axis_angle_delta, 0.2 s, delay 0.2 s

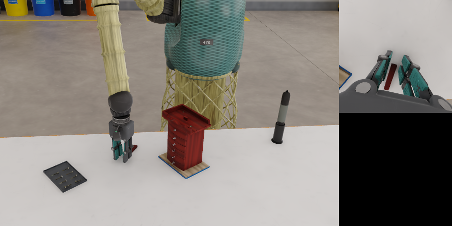R 682 -314 29, 0 0 -100, -35 -94 0, 28. Base. Camera 1823 -93 854, -87 -4 -49, -6 100 3

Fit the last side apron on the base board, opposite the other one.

position: -0.1 0.1 -0.8
base: 0.0 0.0 0.0
